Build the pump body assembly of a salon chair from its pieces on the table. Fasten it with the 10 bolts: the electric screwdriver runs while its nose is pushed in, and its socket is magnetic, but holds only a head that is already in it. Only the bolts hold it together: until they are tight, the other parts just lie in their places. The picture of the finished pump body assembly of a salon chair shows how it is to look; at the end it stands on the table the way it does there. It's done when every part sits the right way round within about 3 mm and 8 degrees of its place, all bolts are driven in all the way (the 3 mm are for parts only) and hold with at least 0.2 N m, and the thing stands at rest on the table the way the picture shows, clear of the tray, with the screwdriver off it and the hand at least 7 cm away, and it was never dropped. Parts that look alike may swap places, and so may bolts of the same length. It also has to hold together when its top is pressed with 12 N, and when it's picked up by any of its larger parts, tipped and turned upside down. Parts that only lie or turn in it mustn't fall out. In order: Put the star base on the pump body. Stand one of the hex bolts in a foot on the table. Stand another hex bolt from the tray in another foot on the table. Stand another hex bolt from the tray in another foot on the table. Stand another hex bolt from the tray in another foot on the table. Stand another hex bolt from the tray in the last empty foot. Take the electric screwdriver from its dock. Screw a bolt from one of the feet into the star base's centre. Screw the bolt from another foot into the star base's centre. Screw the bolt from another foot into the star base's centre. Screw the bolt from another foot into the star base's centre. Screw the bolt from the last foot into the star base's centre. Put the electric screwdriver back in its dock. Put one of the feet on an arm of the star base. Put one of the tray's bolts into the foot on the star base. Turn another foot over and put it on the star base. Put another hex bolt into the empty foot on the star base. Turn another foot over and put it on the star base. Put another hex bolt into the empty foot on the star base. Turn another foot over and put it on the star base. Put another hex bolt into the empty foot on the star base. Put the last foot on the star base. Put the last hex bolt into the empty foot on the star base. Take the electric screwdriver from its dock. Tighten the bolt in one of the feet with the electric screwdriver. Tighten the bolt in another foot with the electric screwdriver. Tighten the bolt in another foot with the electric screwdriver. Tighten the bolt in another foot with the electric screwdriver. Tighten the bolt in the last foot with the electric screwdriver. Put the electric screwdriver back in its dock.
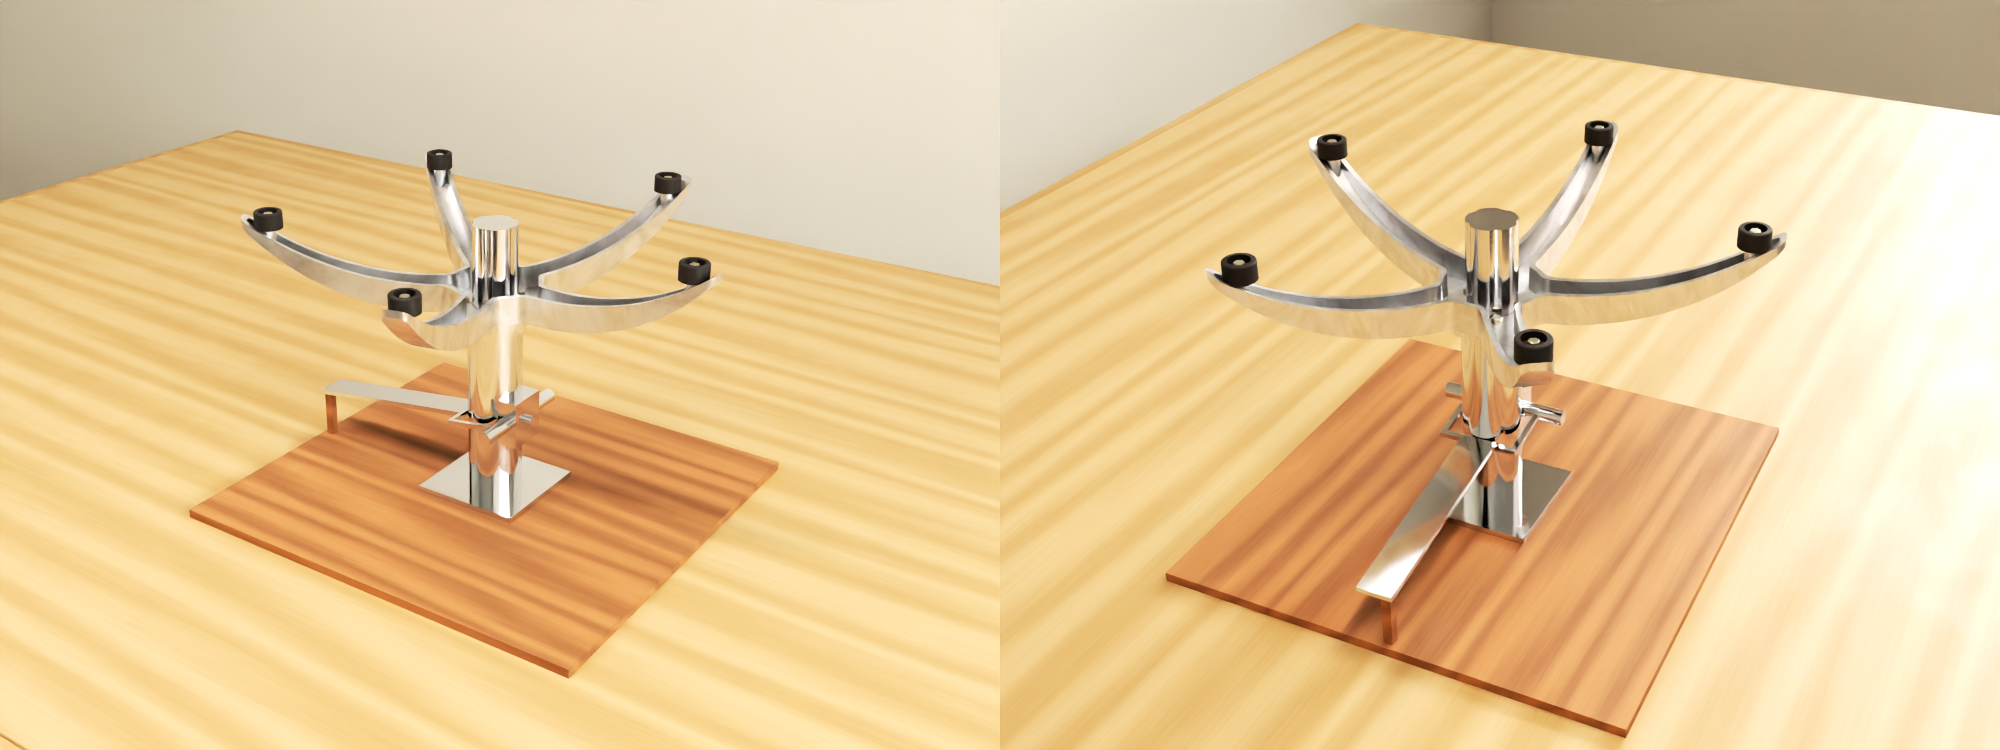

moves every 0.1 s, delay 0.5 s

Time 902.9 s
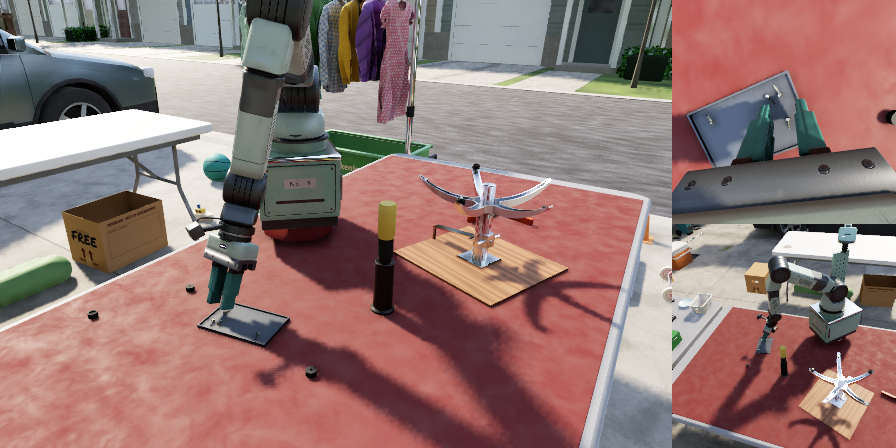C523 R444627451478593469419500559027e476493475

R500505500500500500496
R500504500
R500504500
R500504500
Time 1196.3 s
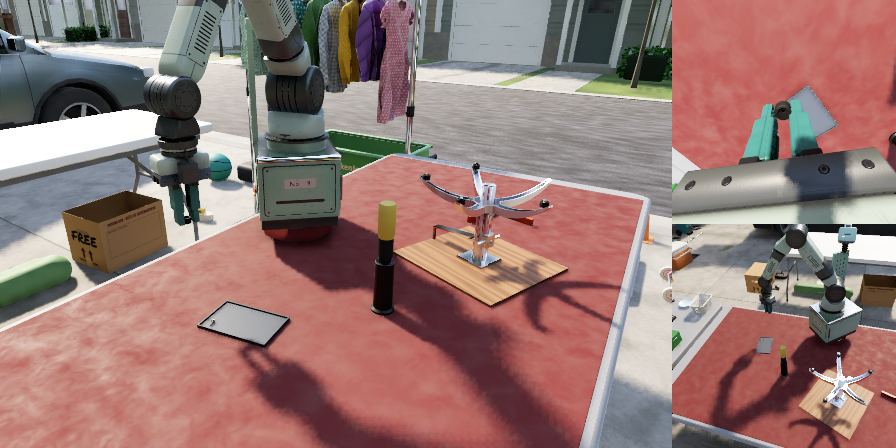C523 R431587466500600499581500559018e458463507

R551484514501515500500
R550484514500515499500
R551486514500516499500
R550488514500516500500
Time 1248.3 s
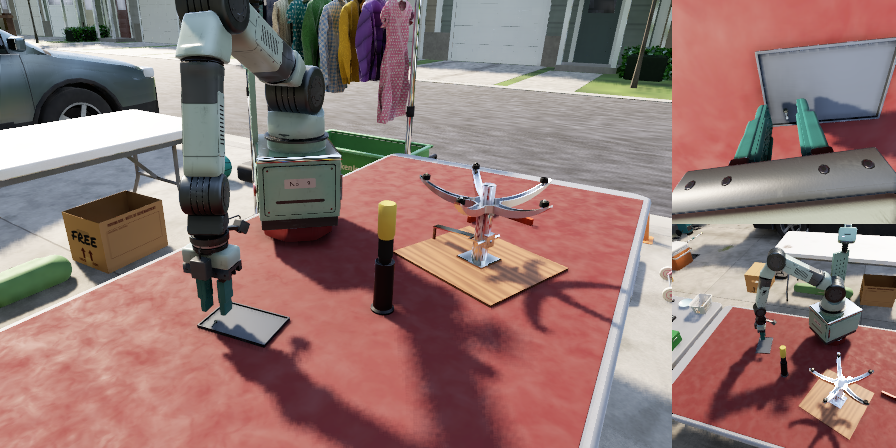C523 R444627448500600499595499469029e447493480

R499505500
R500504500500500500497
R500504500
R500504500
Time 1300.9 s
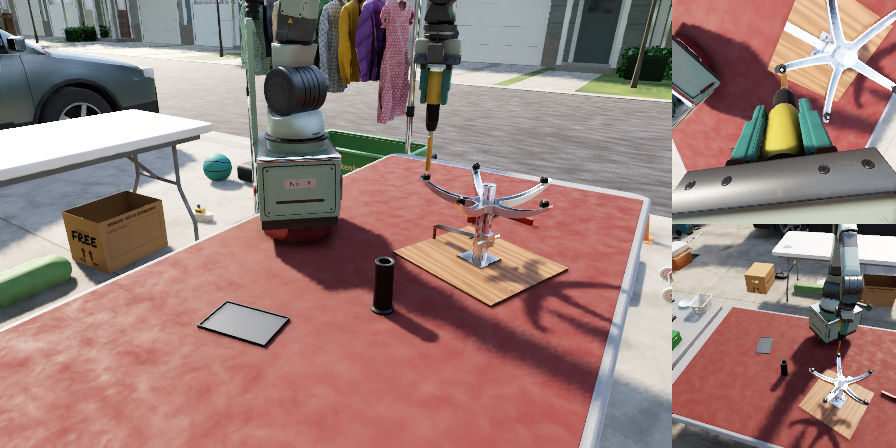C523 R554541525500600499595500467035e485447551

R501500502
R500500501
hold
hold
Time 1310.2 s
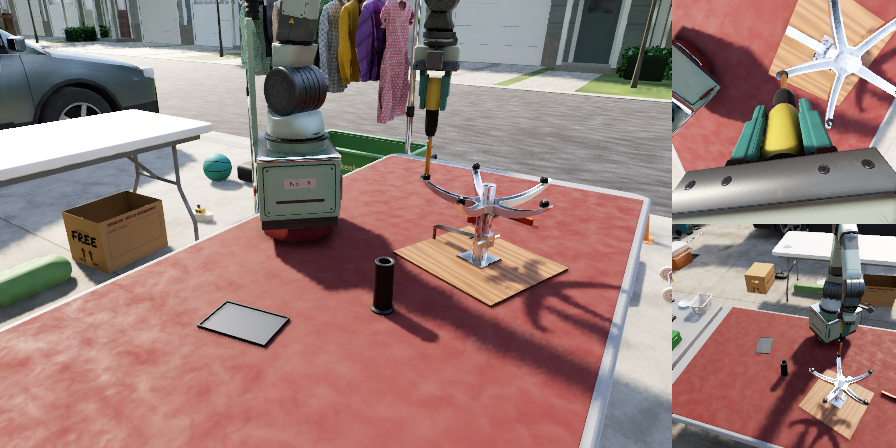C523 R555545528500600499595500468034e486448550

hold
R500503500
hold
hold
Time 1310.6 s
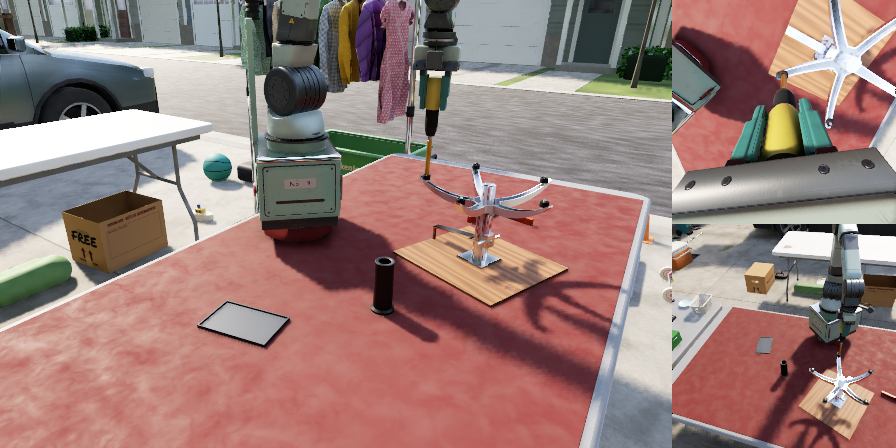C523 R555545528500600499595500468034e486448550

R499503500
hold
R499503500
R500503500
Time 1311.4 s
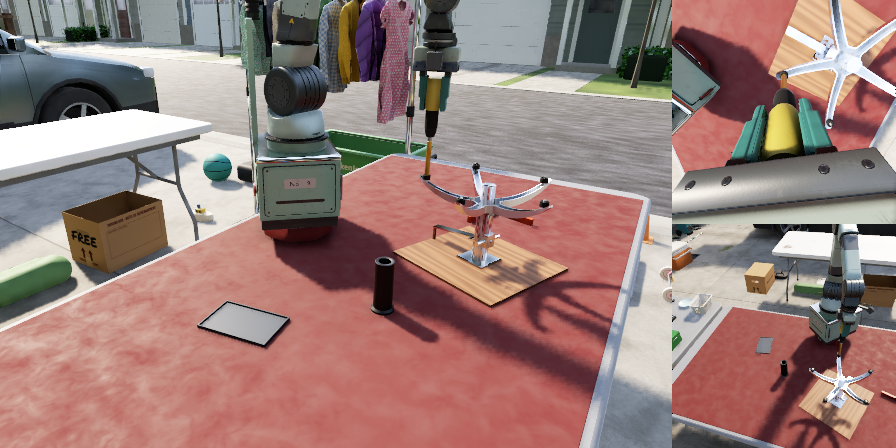C523 R555545528500600499595500468034e486448550

hold
hold
hold
hold
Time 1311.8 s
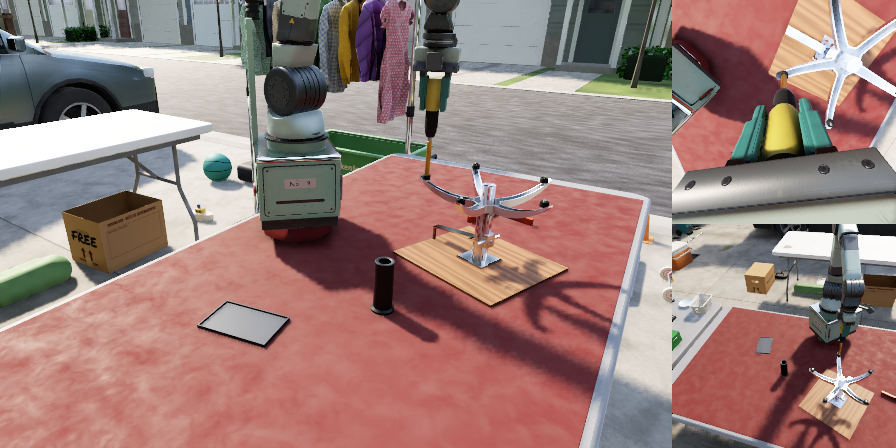C523 R555545528500600499595500468034e486448550

hold
R500503500
hold
R500504500
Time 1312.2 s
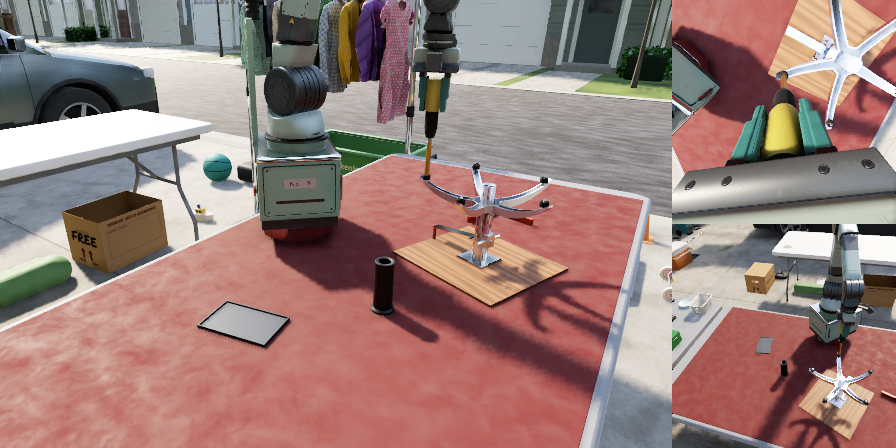C523 R555546528500600499595499468034e486448550

hold
hold
hold
hold
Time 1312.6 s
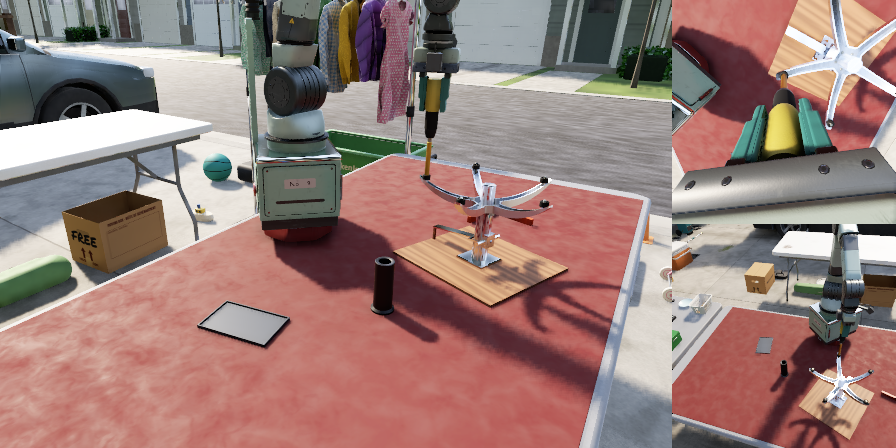C523 R555546528500600499595500468034e487448550

hold
hold
R499504500
hold
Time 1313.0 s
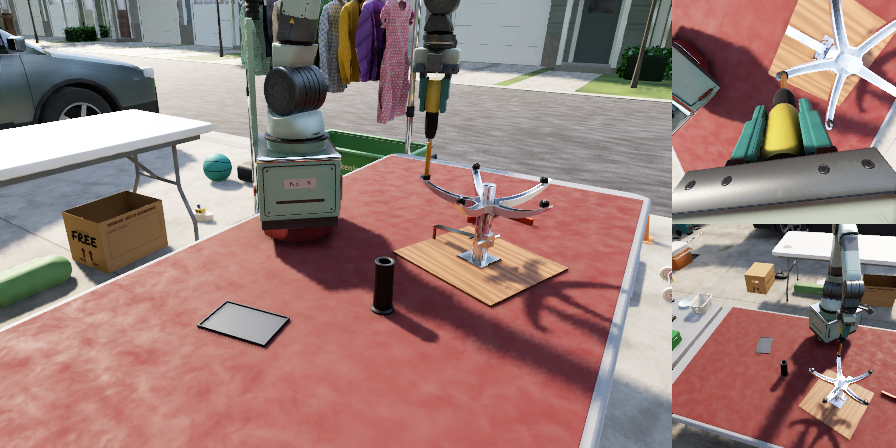C523 R555546528500600499595500468034e487448550

hold
hold
hold
hold
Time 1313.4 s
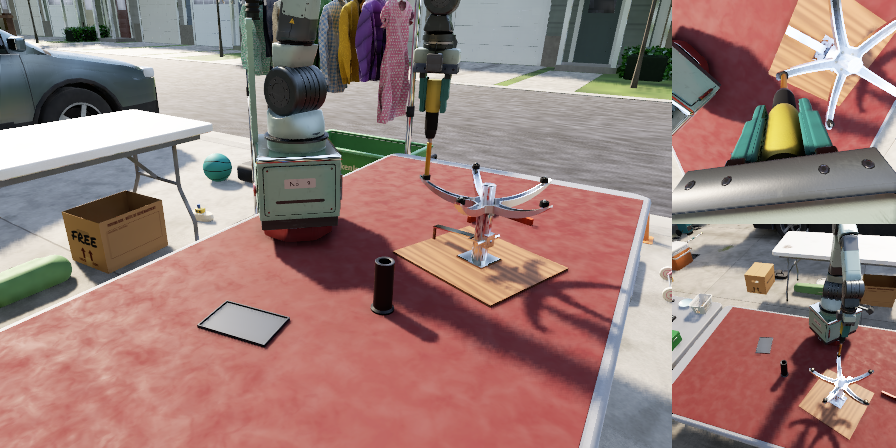C523 R555546528500600499595500468034e487448550

hold
hold
hold
hold
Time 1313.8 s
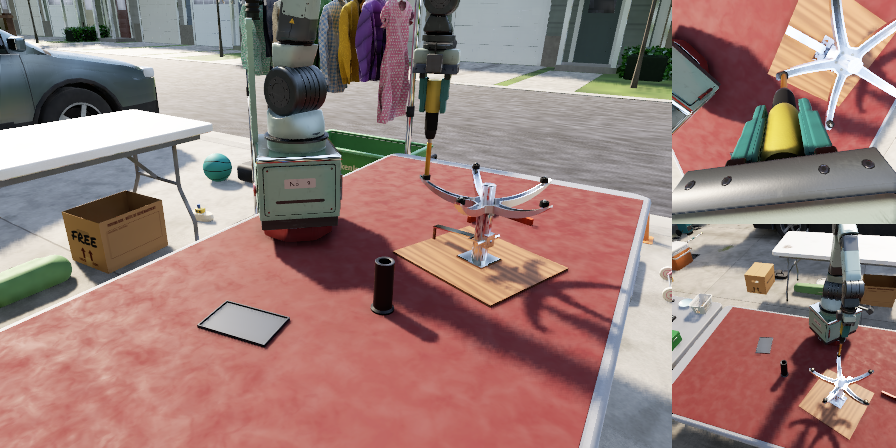C523 R555546528500600499595500468034e487448550

hold
hold
Re503500503
hold
R500503501
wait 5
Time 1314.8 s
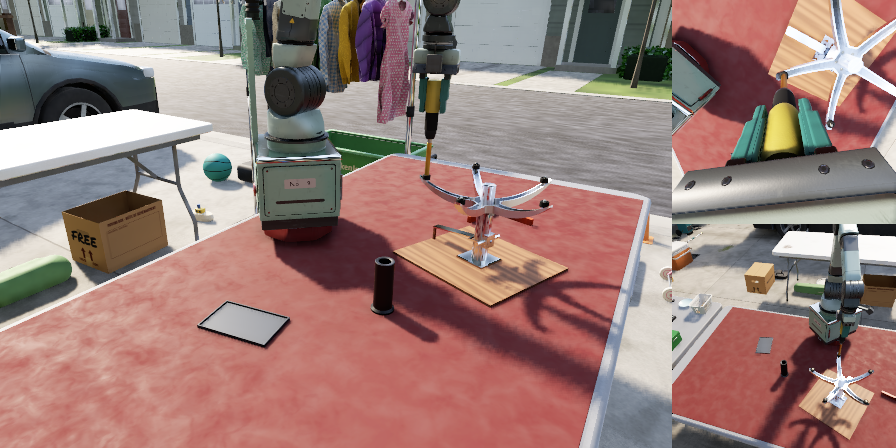C523 R555546528500600499595500468034e487448551

hold
hold
hold
hold
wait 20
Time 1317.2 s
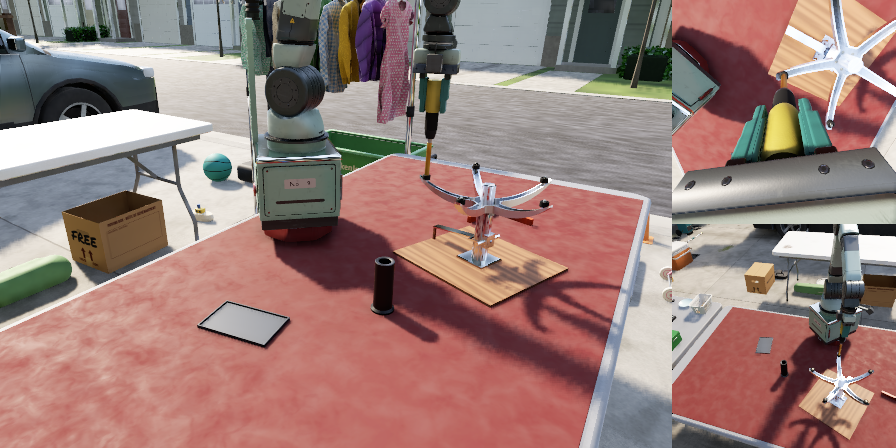C523 R555546528500600499595500468034e487448551

hold
hold
hold
hold
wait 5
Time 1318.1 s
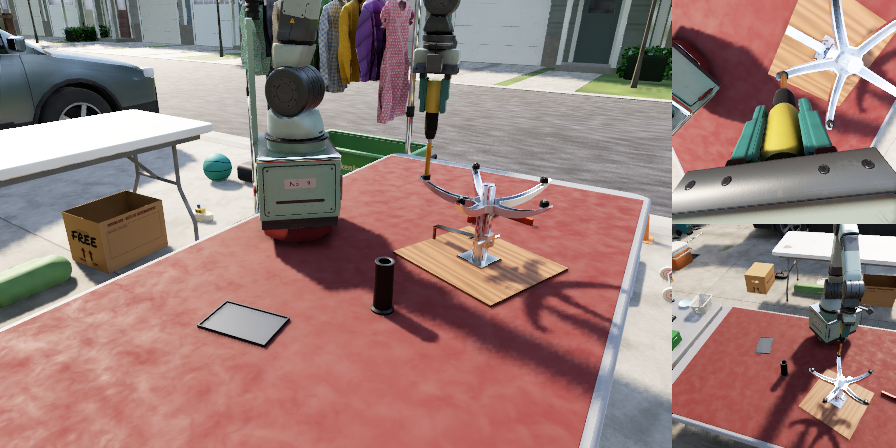C523 R555546528500600499595500468034e487448551

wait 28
R499501500
R499499500
R500495500
R500491499
R500486497500499500500
R501483492500498500500
R504484483501496500500
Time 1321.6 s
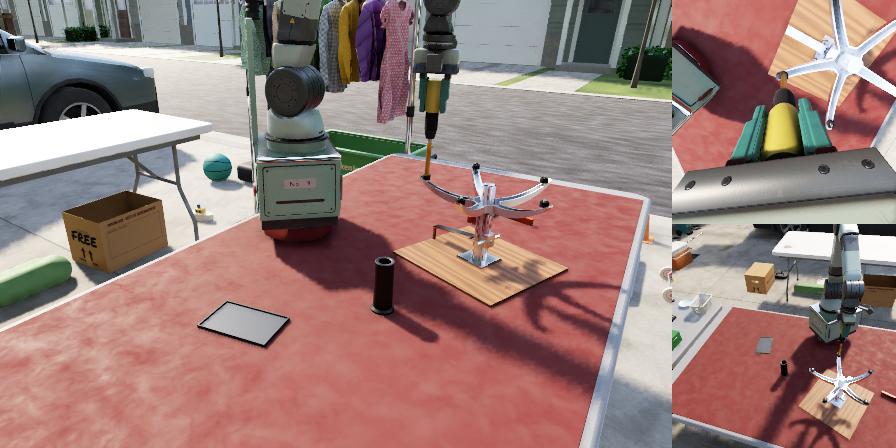C523 R555546528500600499595500468034e487448551

R507486472501494499500
R510488460501491499500
R512490453501489499500
R512492448500489500500
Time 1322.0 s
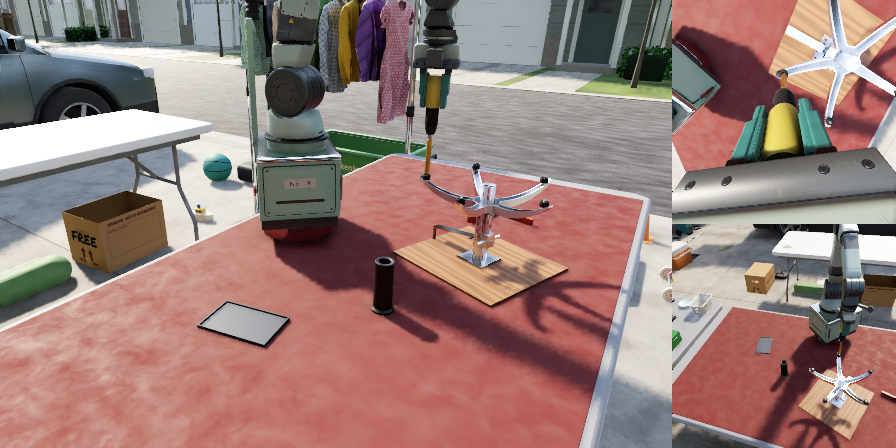C523 R555543527500600499595500468034e486447551

R512494447500489500500
R512496451499489500500
R510498455499490500500
R508503464498491500500
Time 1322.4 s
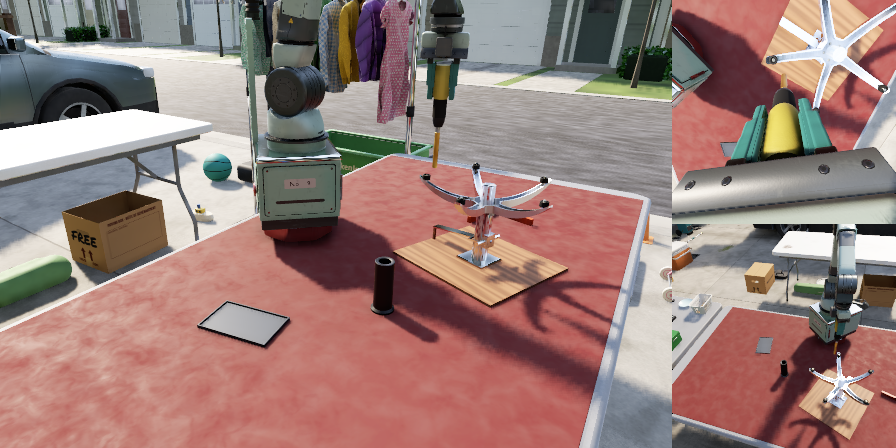C523 R557537516501600500597499476034e488448549

R506508474499494500500
R504511487499497500500
R502512495
R500511499
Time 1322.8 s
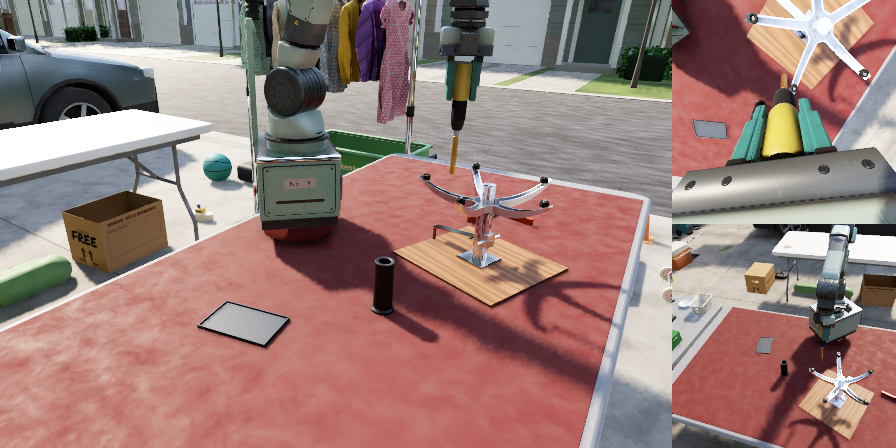C523 R563535495501600501600500492034e499451540

R500507500
R499503501
hold
R500499500
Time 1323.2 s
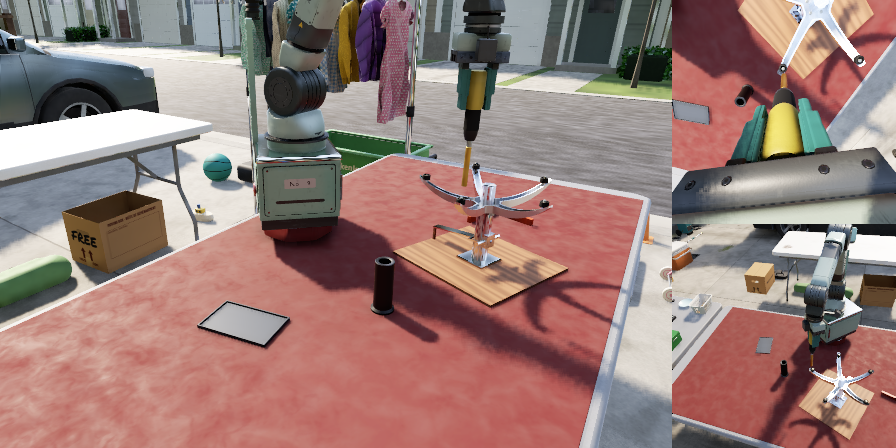C523 R565538484500600500600500501034e505454534

hold
hold
hold
hold
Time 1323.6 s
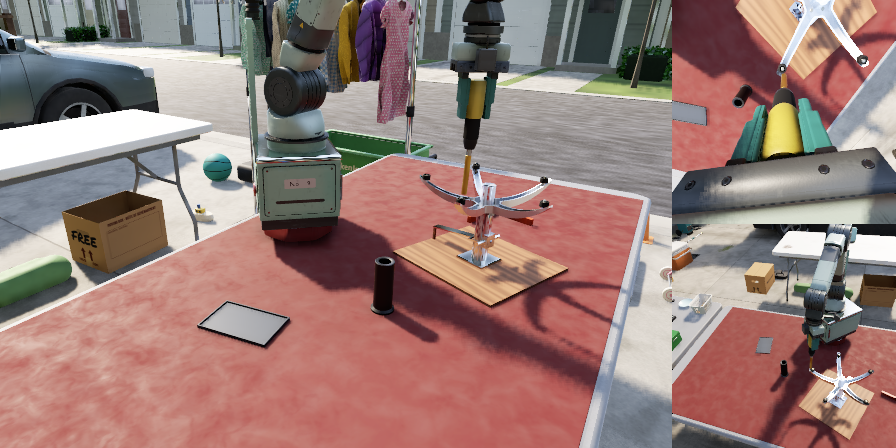C523 R565541484500600499600500501034e506455533

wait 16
R500500501
R500500502
R499501503
R499501504
R500502504
R500502504
R500501504
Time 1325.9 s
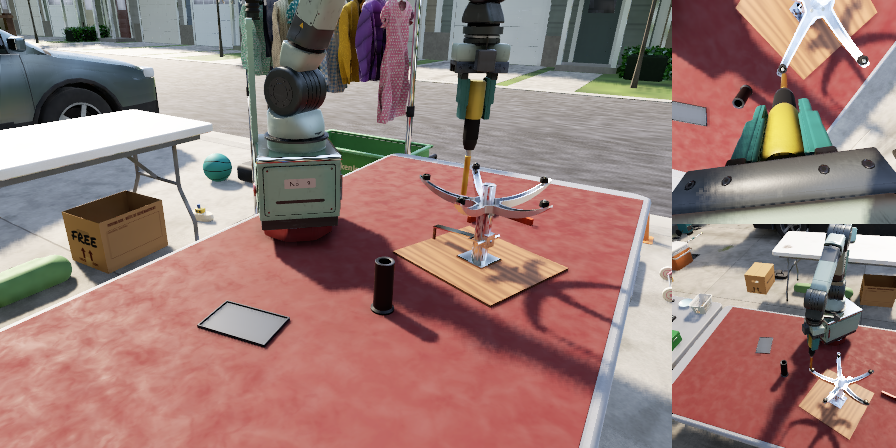C523 R565541484500600499600500501034e506455533

R500500503
R500500502
hold
hold
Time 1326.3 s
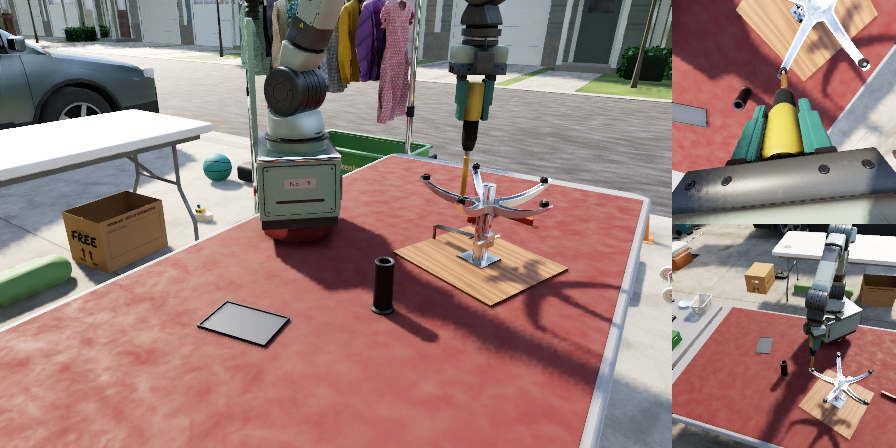C523 R565542485500600499600500501034e506455534

hold
hold
hold
hold
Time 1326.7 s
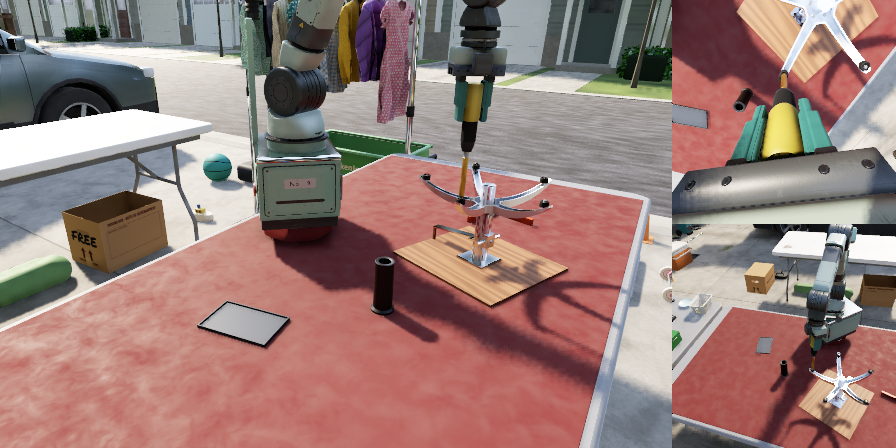C523 R565543487500600499600500501034e506454534

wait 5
R500500500
R500501500
R499502500
R499502500
hold
R499501500
R500502500
R500502501
R500499500500500500500
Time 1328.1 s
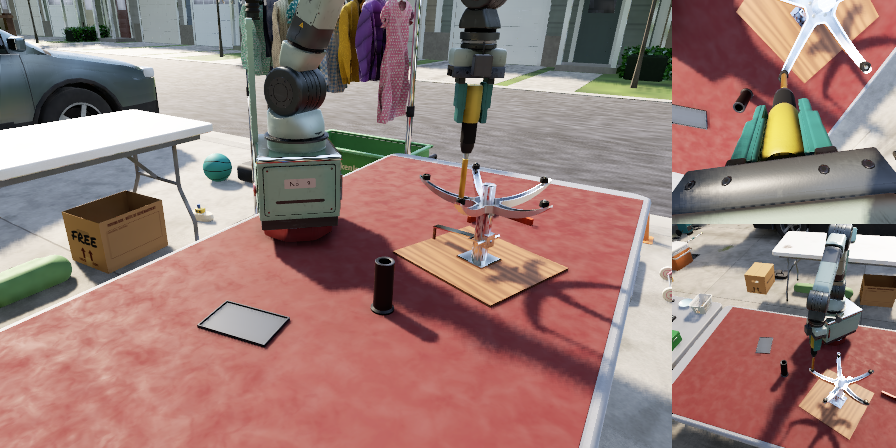C523 R565544487500600499600500502034e506454534

hold
hold
hold
hold
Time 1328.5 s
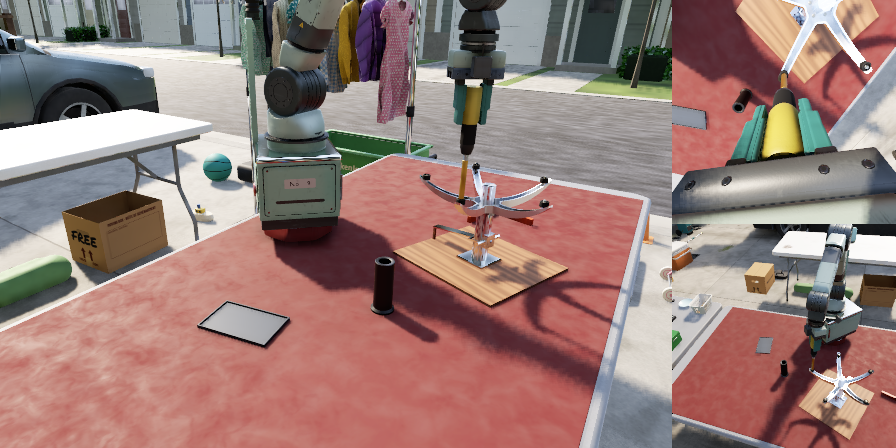C523 R565544486501600499600499501034e506454534

hold
hold
hold
hold
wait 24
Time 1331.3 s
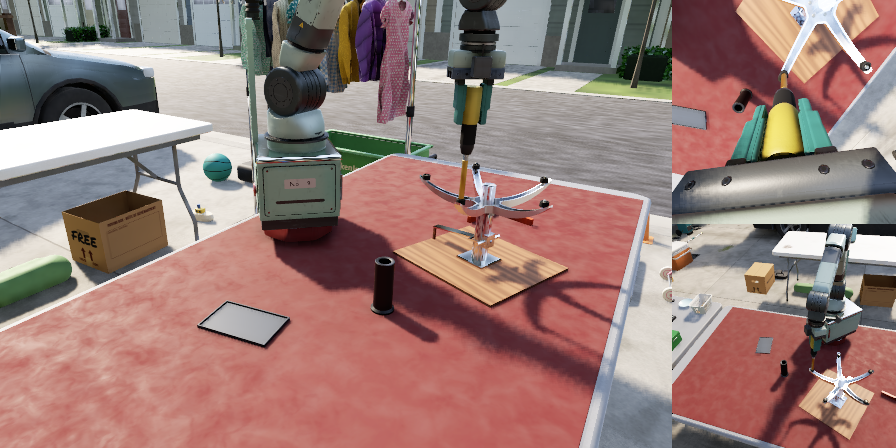C523 R565544486501600499600499501034e506454534

hold
hold
hold
hold
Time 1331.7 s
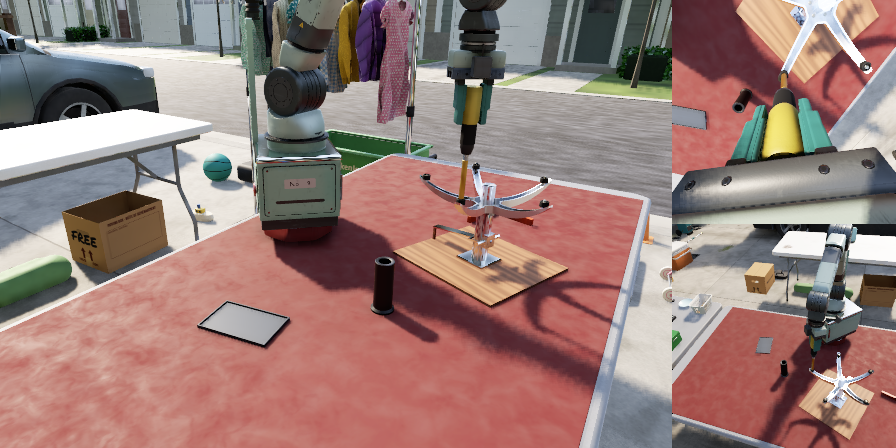C523 R565544486501600499600499501034e506454534

hold
hold
hold
hold
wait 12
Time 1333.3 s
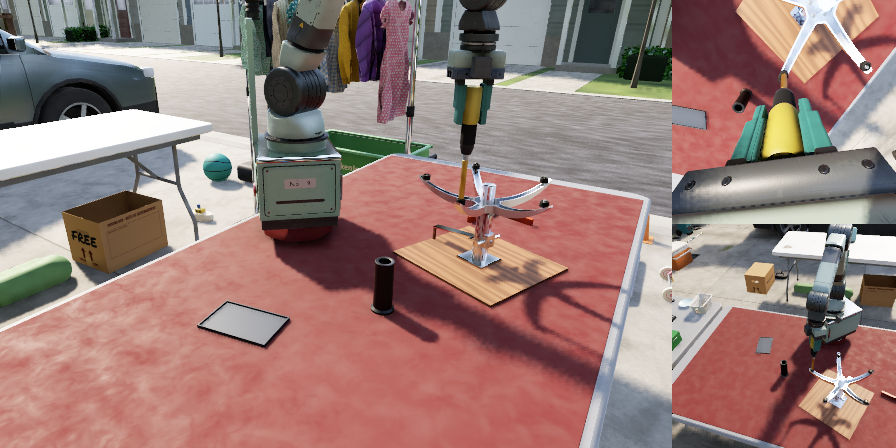C523 R565544486501600499600499501034e506454534

hold
R500501500
R500503500
R500505500500500501500
R500505501
R500504501
hold
R499504500
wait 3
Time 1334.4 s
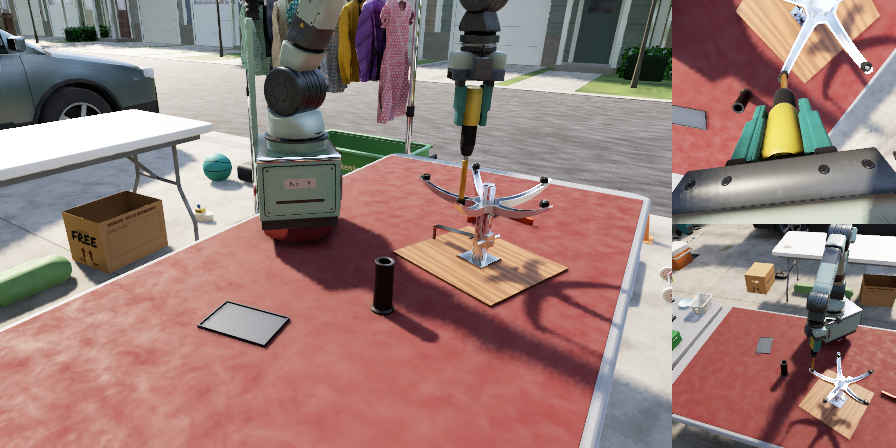C523 R565545487500600499600500502034e506455534

hold
R500504500
hold
hold
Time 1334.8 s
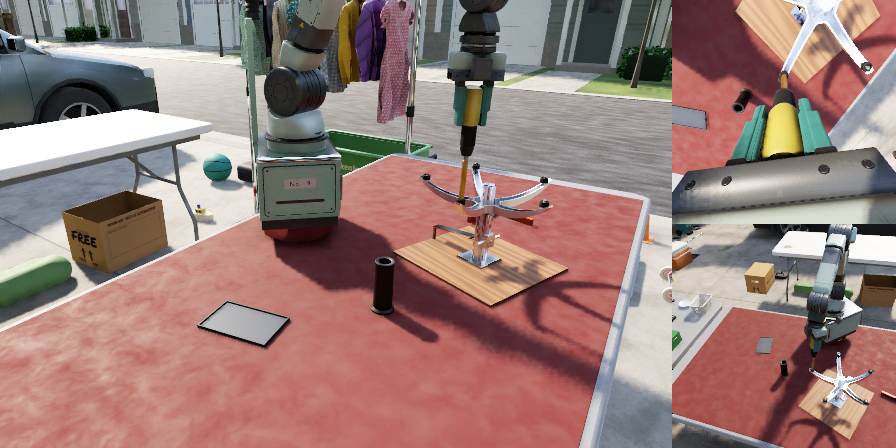C523 R565545487500600499600500502034e506455534

hold
R499504500
hold
R499504500
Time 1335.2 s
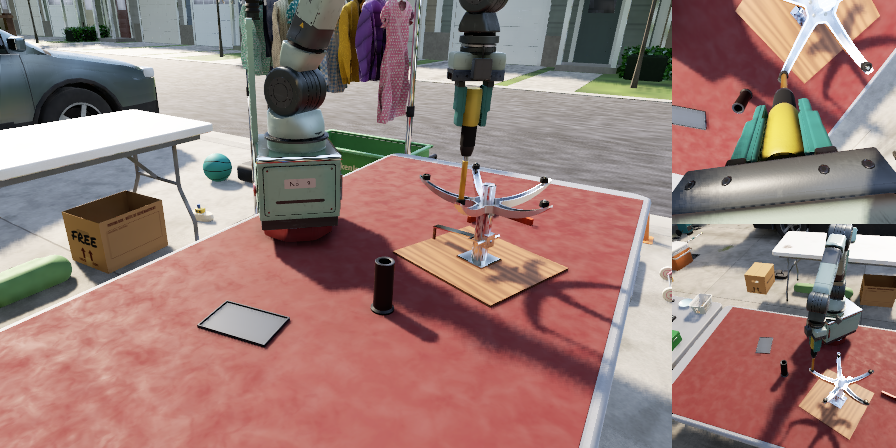C523 R565545487500600499600500502034e506455534

hold
hold
R500504501
hold
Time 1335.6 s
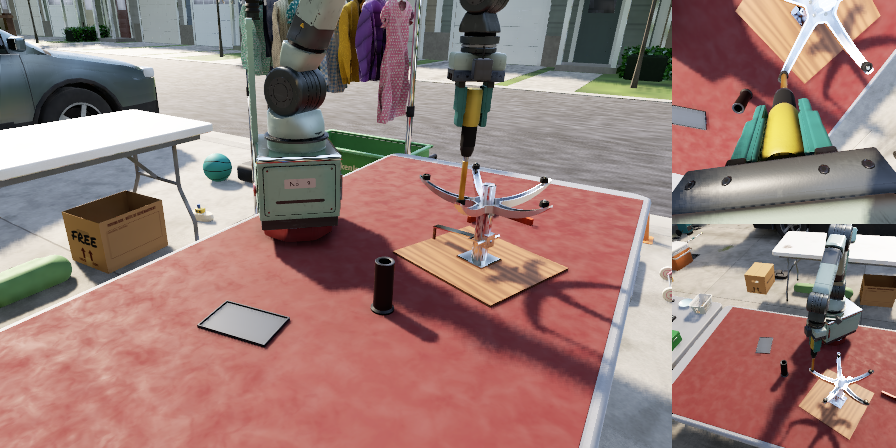C523 R565545486500600499600500502034e506455534

hold
R499504500
hold
R499504500
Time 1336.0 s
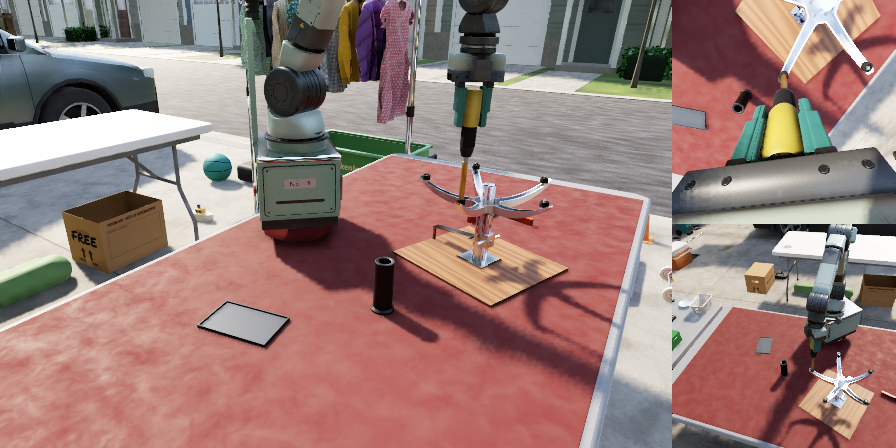C523 R565546486500600499600500502034e506455534

hold
R500504500
hold
hold
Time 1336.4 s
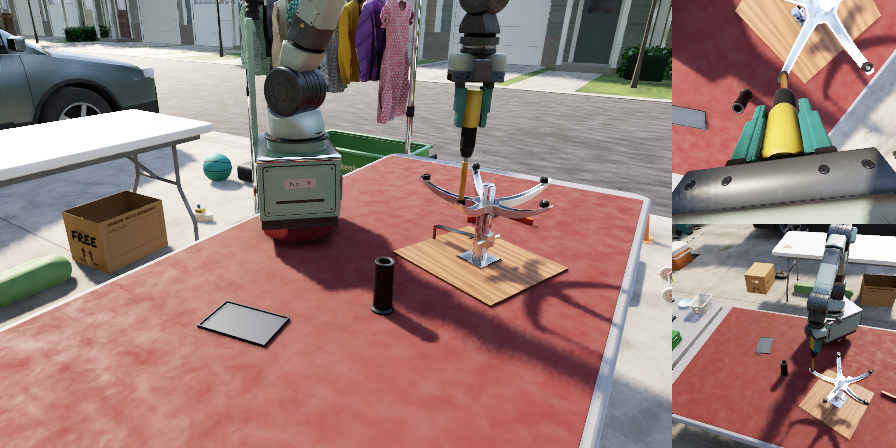C523 R565546487500600499600500502034e506455534

R499504500
hold
R499504500
hold
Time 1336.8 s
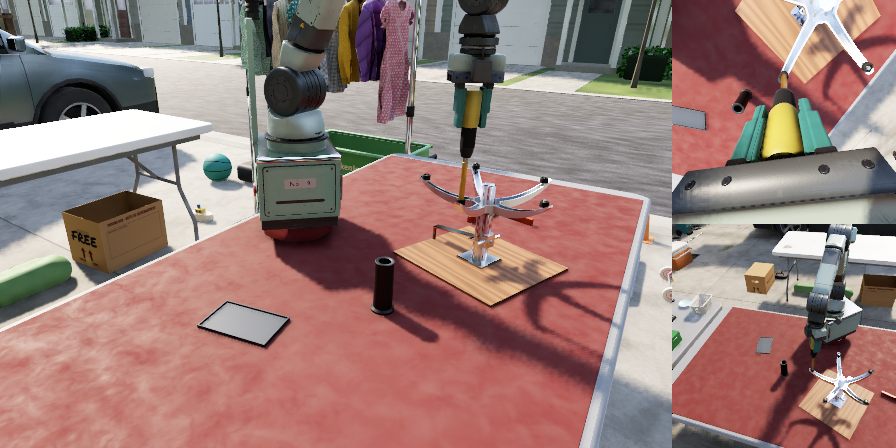C523 R565546487500600499600500502034e506455534

hold
R500504501
hold
R500504500
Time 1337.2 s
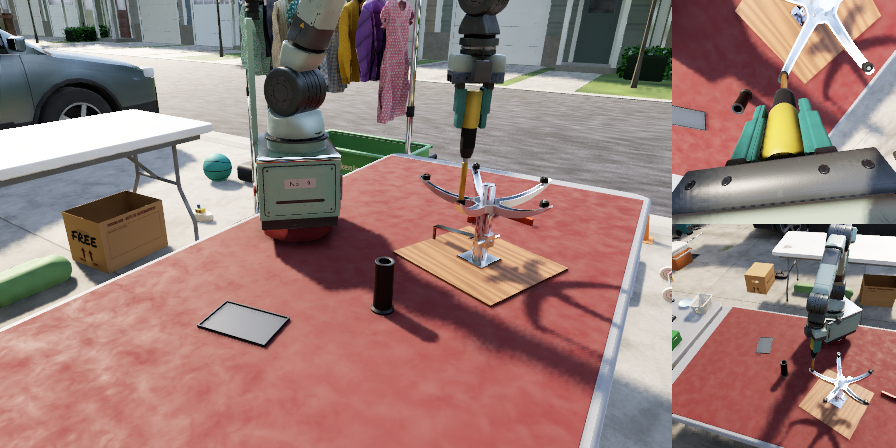C523 R565546486500600499600500502034e507455534

R499505500
hold
hold
hold
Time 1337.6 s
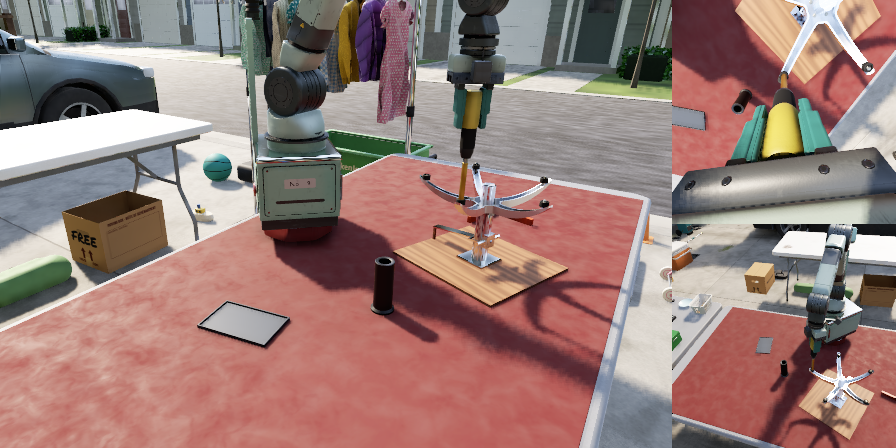C523 R565546487500600499600500502034e507455534

hold
hold
hold
hold
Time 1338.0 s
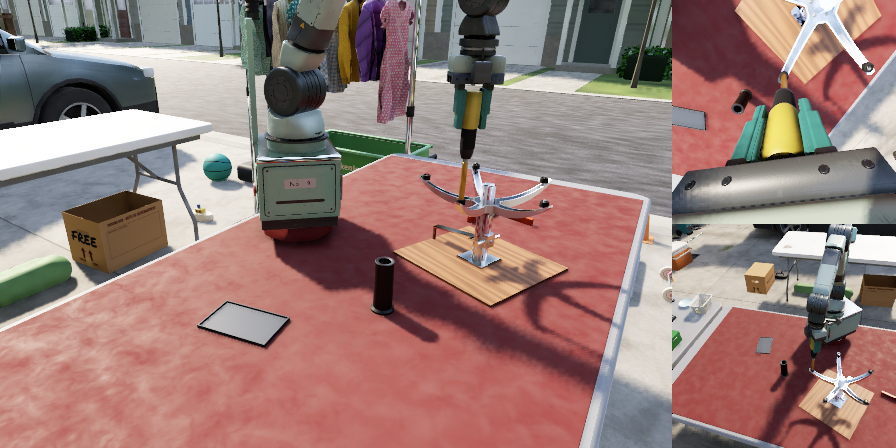C523 R565546487500600499600500502034e507455534

hold
hold
hold
hold
Re513502513
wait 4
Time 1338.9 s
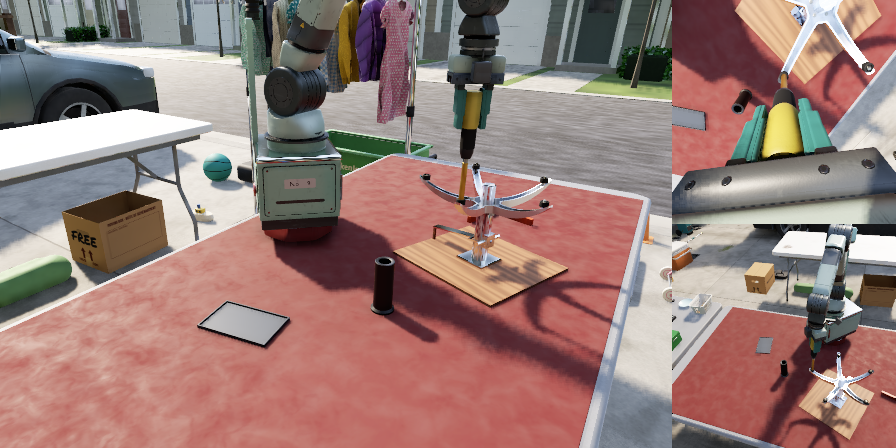C523 R565546487500600499600500502034e507455534

hold
hold
hold
hold
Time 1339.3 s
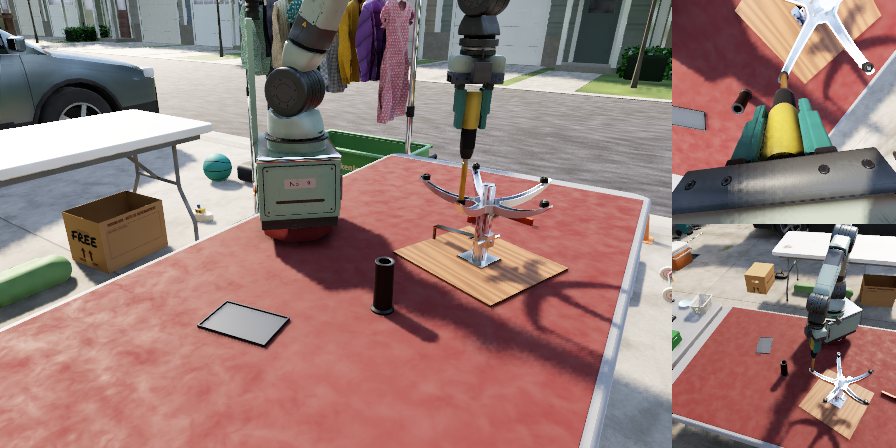C523 R565546487500600499600500502034e509455537

hold
hold
hold
hold
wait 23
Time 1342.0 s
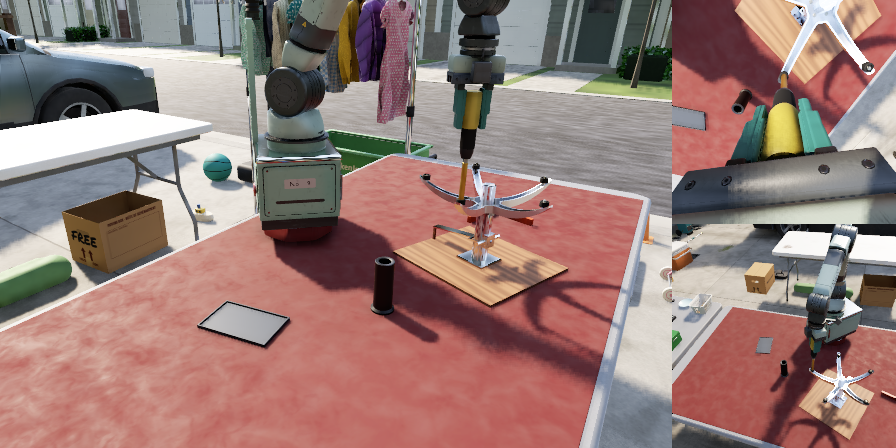C523 R565546487500600499600500502034e509455537

hold
hold
hold
hold
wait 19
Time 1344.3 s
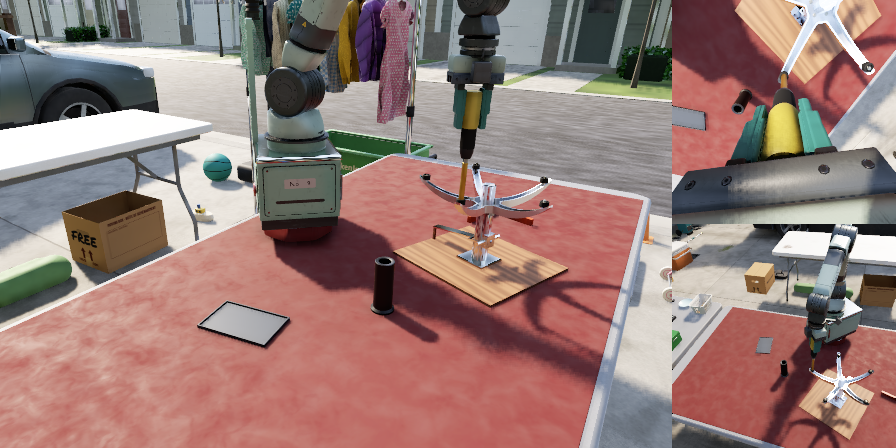C523 R565546487500600499600500502034e509455537

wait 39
R499503500
R499501500
R499498500
R499494500
R500491500
R504484499
R512483498
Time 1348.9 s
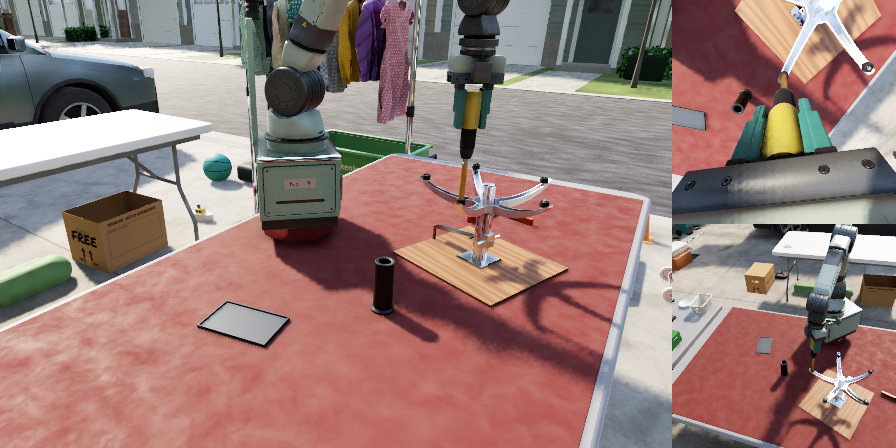C523 R565546487500600499600500502034e509455537

R521483496
R531486495499499500500
R542489494
R549491493
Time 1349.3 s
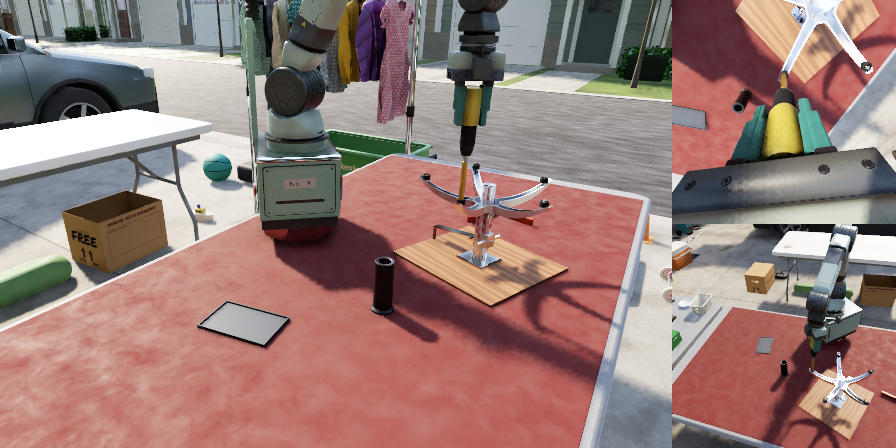C523 R565544487500600499600500501034e509455538

R551492493
R548493493
R546495493
R540499494
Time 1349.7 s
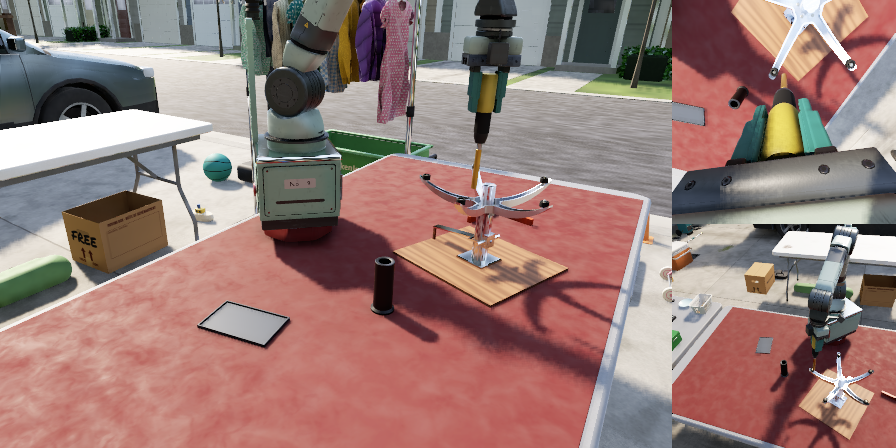C523 R573538485500600499600500502034e513457537

R531505496501500499500
R520510497
R510513498
R504513499
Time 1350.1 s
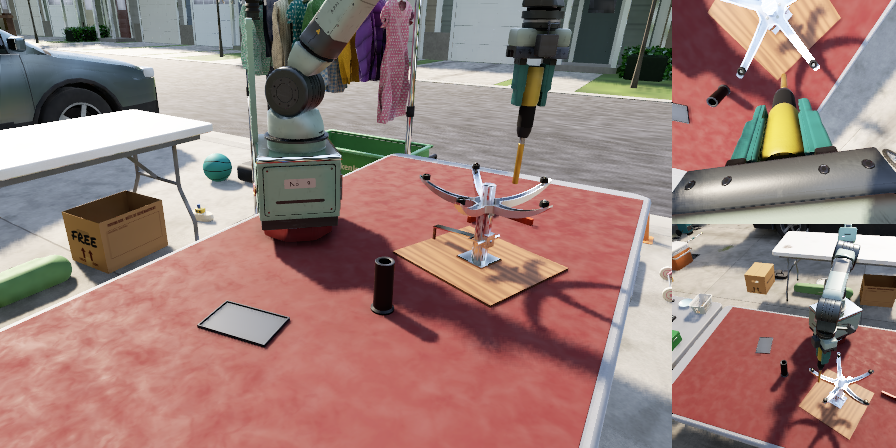C523 R593534483499600499600501502034e528467531

R501510500
R500506500
hold
hold
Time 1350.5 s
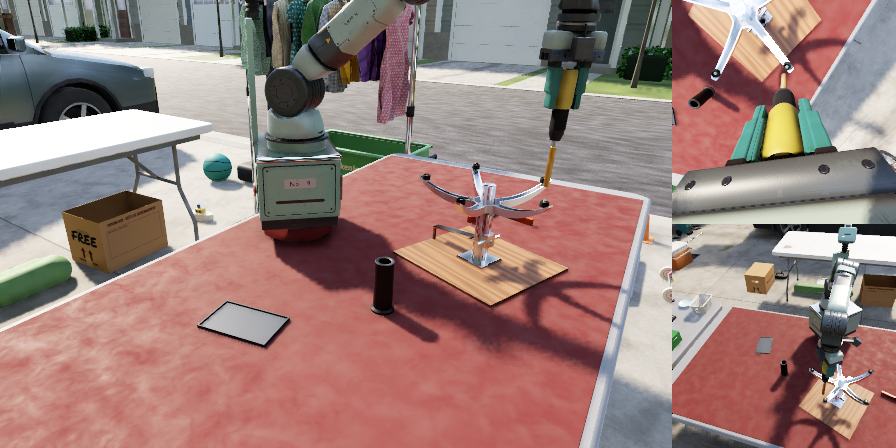C523 R606536481500600500600500502034e538478526

hold
hold
hold
hold
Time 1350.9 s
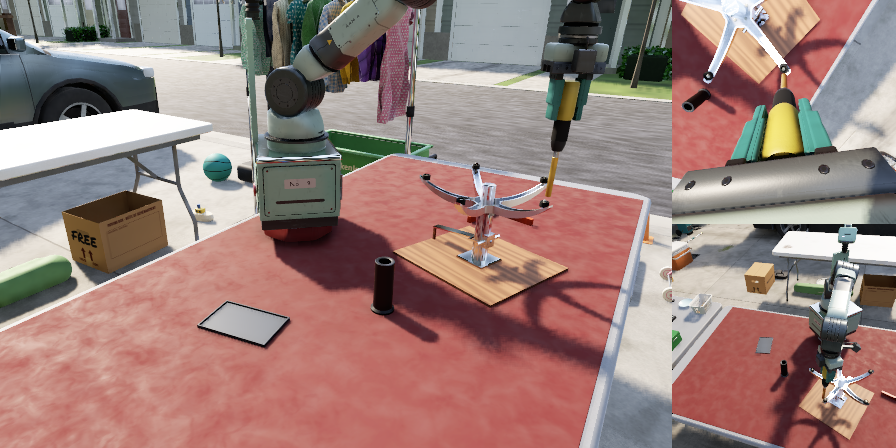C523 R607541481500600500600500502034e539479526

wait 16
R500500501
R500501502
R500502503
R500502504
R500502504
R500502503
R500502503
hold
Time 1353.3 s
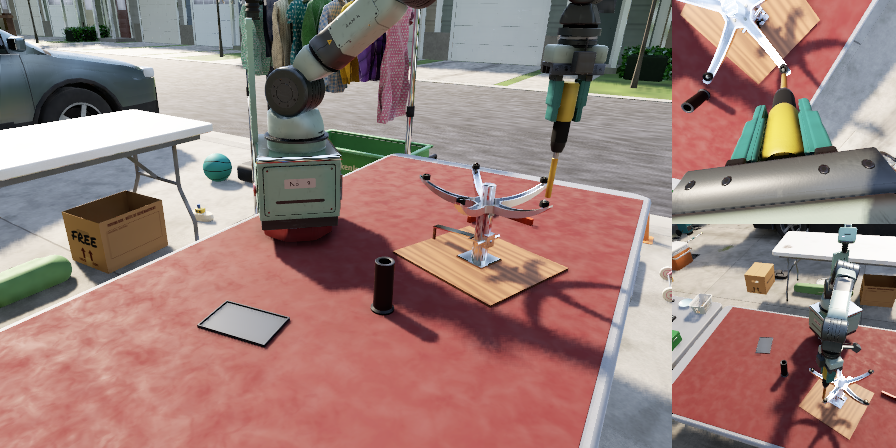C523 R607541481500600500600500502034e539479526

R500500502
hold
hold
hold
